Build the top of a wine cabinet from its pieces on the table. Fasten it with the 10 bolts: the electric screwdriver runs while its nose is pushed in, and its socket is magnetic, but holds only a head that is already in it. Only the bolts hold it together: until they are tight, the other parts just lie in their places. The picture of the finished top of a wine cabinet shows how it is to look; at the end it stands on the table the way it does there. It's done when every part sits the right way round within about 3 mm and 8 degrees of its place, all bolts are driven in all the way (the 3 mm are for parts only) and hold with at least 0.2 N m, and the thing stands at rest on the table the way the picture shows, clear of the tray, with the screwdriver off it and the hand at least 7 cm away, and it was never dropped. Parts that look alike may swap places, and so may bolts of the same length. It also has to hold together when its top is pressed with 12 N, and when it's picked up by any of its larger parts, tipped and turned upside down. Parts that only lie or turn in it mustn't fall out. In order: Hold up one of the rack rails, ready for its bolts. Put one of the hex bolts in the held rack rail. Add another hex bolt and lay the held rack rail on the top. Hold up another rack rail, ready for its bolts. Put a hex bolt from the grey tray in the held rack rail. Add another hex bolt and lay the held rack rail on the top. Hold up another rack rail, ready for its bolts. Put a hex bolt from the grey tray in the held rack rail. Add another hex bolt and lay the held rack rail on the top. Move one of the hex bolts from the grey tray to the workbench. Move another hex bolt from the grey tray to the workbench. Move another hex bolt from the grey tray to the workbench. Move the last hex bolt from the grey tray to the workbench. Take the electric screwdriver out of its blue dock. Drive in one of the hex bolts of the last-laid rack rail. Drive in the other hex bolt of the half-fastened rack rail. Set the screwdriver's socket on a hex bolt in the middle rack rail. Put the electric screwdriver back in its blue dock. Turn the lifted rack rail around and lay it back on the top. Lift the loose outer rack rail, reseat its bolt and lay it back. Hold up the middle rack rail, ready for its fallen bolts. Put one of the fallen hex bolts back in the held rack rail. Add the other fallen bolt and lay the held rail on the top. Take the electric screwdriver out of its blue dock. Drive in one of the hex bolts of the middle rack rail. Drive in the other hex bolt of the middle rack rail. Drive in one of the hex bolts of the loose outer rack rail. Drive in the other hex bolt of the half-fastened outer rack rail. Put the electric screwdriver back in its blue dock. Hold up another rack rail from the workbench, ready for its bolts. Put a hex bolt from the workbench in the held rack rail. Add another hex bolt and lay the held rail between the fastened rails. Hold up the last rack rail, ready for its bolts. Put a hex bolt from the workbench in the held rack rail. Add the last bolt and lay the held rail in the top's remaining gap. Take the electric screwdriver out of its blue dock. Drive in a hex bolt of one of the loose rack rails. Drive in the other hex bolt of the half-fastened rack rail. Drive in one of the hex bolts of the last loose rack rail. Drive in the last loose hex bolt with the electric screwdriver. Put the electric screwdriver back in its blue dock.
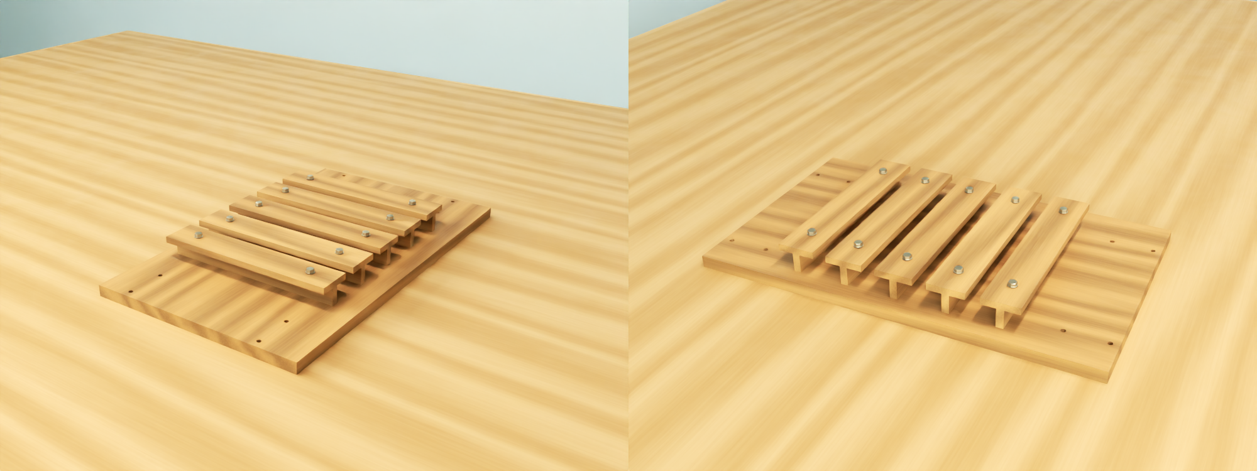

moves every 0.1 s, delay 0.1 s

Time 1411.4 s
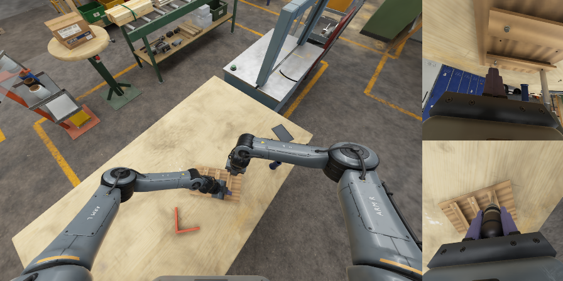C565 R524698295498600501595502470035e589596276 L523720267564576488519500598000e418623266 E500564

hold
hold
hold
hold
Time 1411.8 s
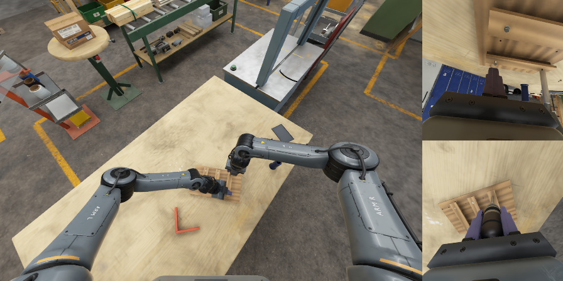C565 R524698295498600501595502470035e589596276 L523720267564576488519500598000e418623266 E500564

hold
hold
hold
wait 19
L501501501
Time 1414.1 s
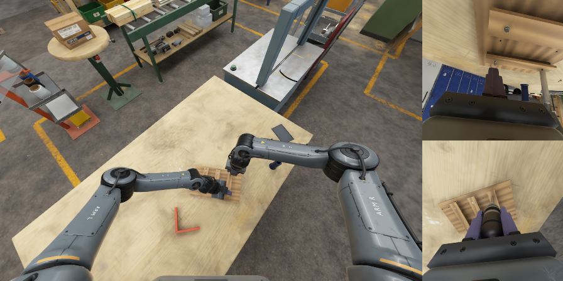C565 R524698295498600501595502470035e589596276 L523720267564576488519500598000e418623266 E500564

hold
L500501501
L499502501
L500503500
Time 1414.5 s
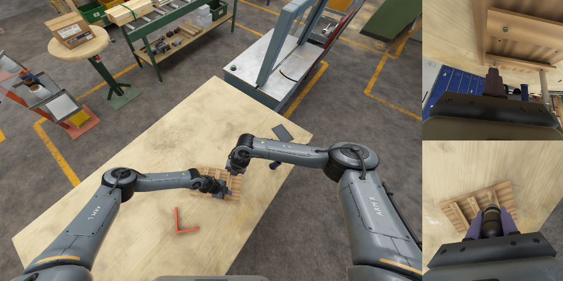C565 R524698295498600501595502470035e589596276 L523720268564576488519500598000e418623266 E500564

hold
L500501500
hold
hold
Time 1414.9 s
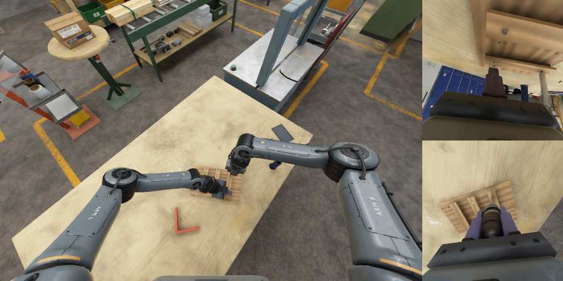C565 R524698295498600501595502470035e589596276 L524721268564576488519500598000e418624266 E500564

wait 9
L500501500
hold
L499502499
L499502499
L499503499
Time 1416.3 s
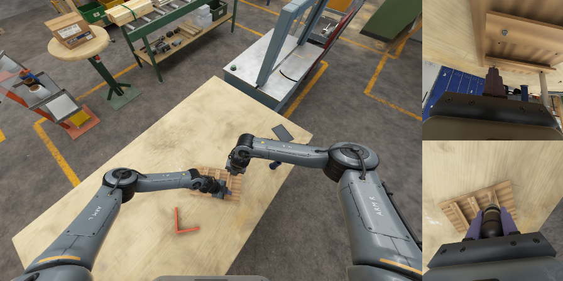C565 R524698295498600501595502470035e589596276 L523721268564576488519500598000e418624266 E500564

hold
hold
hold
hold
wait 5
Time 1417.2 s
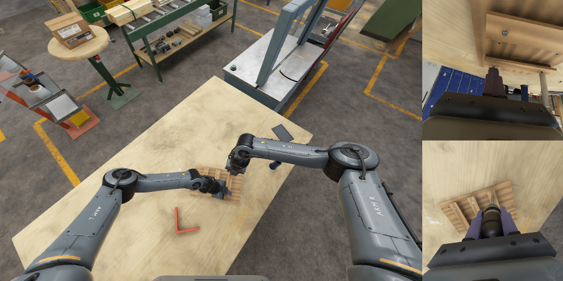C565 R524698295498600501595502470035e589596276 L524721268564576488519500598000e418624266 E500564

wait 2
L498504499
L498505499
L498506499
L498507498
hold
L497507498
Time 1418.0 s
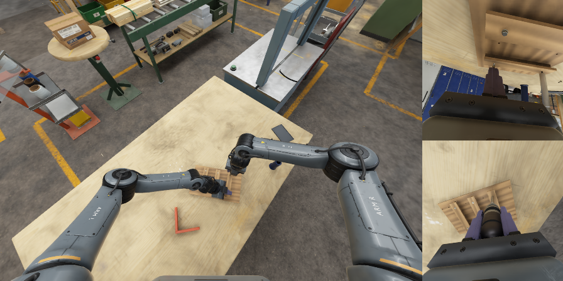C564 R524698295498600501595502470035e589596276 L524721268565575488519500598000e418624265 E500564

hold
hold
hold
hold
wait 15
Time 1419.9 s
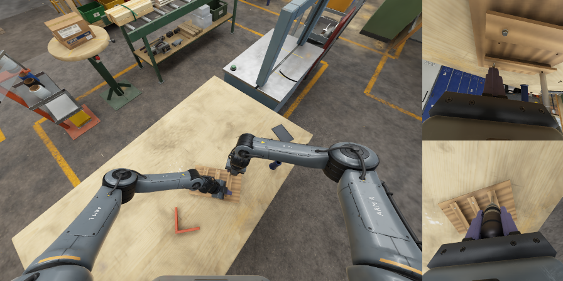C565 R524698295498600501595502470035e589596276 L524721268565575488519500598000e418624265 E500564

R500501500
R500503500
R500504499
R499505499
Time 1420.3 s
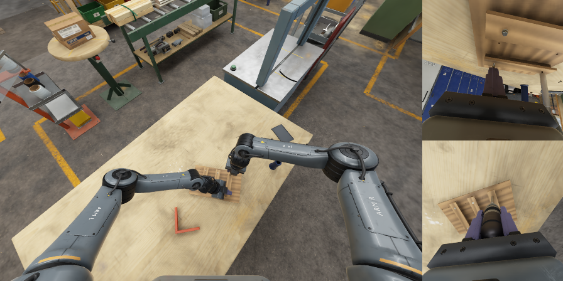C564 R524698295498600501595502470035e589596276 L524721268565575488519500598000e418624265 E500564

hold
R500504499
R500505499
hold
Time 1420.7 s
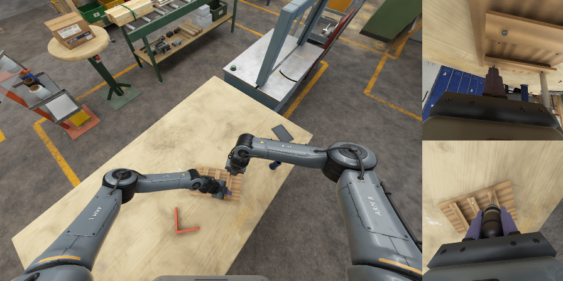C564 R524699295498600500595502470035e588596276 L524721268565575488519500598000e418624265 E500564

R500505499
R500505499
R500505499
R500506499
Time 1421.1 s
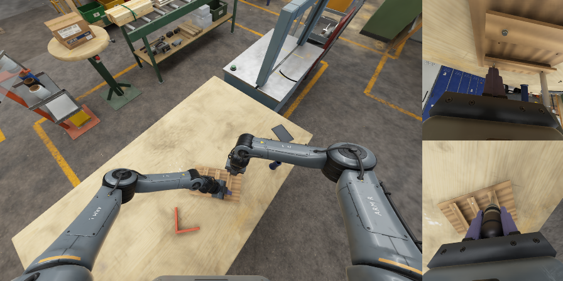C564 R524699295498600500595502470035e588596276 L524721268565575488519500598000e418624265 E500564

hold
hold
hold
R500506499
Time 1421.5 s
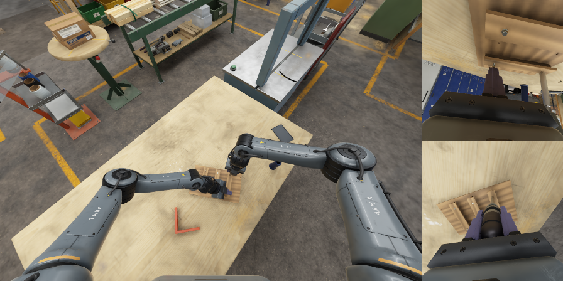C564 R524699295498600500595502470035e588596276 L524721268565575488519500598000e418624265 E500564

hold
R500506498
hold
R500506499
